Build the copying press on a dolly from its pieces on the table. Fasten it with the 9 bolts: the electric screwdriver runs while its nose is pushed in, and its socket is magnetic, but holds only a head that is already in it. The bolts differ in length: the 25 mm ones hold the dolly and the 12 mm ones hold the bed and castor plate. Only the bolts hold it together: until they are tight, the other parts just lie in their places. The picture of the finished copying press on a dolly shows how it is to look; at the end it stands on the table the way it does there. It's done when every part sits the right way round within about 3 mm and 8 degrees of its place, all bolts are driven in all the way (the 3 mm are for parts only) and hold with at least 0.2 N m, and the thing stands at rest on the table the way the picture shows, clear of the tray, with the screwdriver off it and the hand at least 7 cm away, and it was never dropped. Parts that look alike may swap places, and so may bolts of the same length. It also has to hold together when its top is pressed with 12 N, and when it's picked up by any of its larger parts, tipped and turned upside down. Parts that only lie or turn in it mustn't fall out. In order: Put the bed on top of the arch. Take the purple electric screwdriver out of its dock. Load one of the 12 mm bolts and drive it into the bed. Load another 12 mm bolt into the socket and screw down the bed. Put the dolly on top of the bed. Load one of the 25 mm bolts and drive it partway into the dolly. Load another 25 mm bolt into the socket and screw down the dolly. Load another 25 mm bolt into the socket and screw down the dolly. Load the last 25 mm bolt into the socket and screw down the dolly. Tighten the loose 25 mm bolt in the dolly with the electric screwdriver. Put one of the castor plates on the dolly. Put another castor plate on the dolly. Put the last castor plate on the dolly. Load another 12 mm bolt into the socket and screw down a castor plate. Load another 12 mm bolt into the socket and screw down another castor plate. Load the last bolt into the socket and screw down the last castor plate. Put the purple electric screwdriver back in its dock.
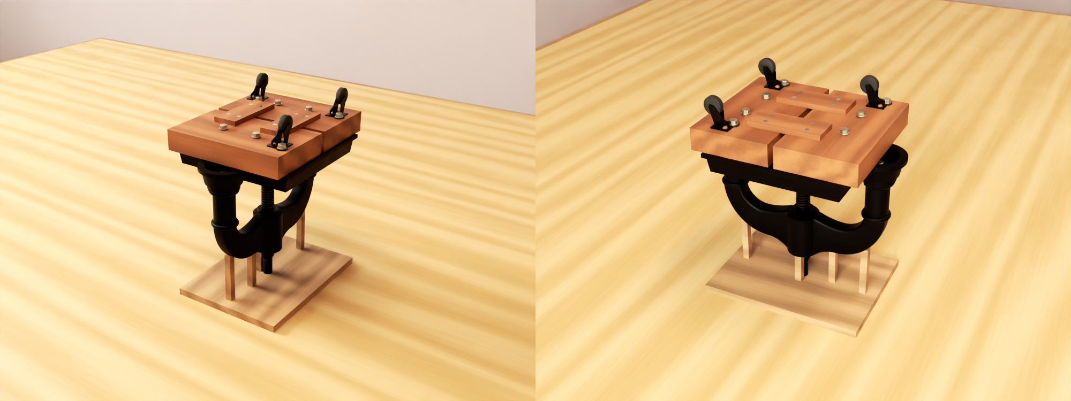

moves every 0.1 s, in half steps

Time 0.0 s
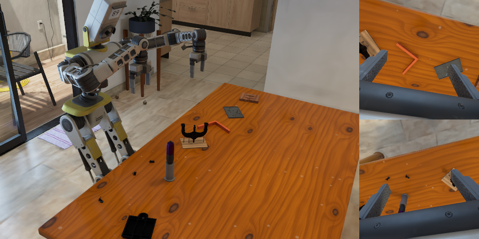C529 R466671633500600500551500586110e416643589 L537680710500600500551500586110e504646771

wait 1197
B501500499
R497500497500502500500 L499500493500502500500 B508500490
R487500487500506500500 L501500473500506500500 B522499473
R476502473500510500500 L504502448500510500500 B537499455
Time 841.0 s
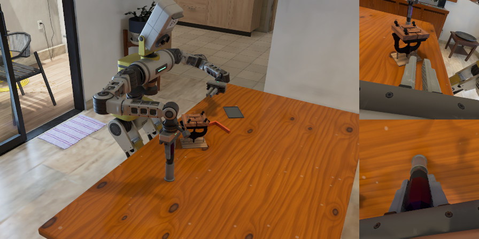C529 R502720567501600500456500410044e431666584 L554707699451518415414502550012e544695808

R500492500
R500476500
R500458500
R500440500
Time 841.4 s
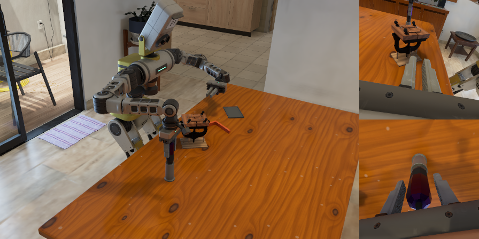C529 R502715567501600500456501410052e431666584 L554707699451518415414502550012e544695808

R500430500
R500428500
R500434500
R500448500
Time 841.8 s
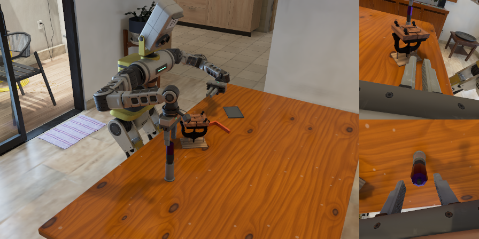C529 R502700567501600500456501410052e433663583 L554707699451517415414502550012e544695808

R498466501
hold
R500498500
hold
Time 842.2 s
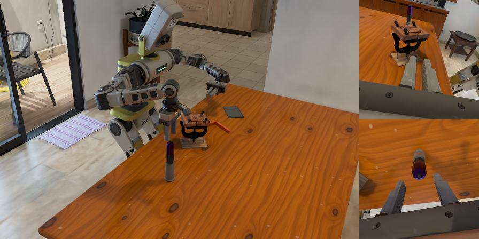C529 R502696567501600500456500410052e434662583 L554707699451517415414502550012e544695808

hold
R500500500e506522498
hold
hold
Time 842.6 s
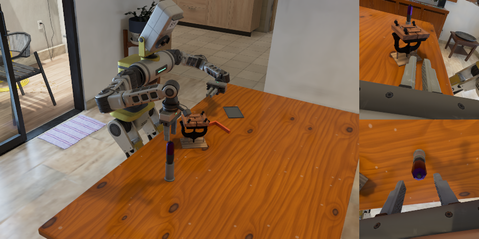C529 R502696567501600500456501410052e435665583 L554707699451518415414502550012e545696808

hold
hold
hold
hold
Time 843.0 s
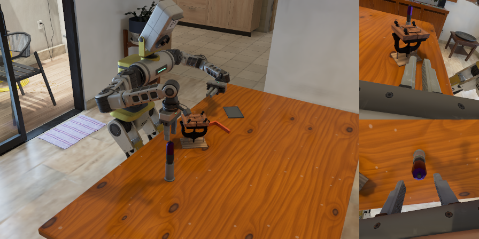C529 R502696567501600500456500410052e435664583 L554707699451518415414502550012e545696808

hold
hold
hold
hold
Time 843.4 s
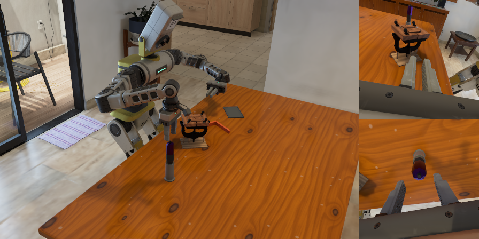C529 R502696567501600500456500410052e435664583 L554707699451518415414502550012e545696808

done
